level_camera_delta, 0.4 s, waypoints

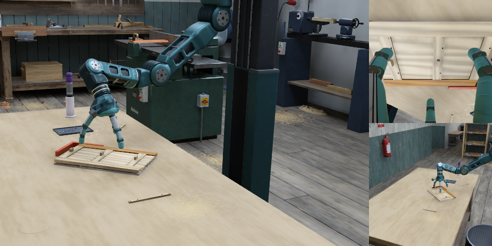R -260 505 1664, 2 100 8, -70 -4 71, 148, tips 0 -84 153, 73 42 153, -73 42 153. Base. Camera 593, 1 26 97, 100 -3 0

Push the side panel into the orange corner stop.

R500549501500500500499t500499500i500500500m501500499 B500500500
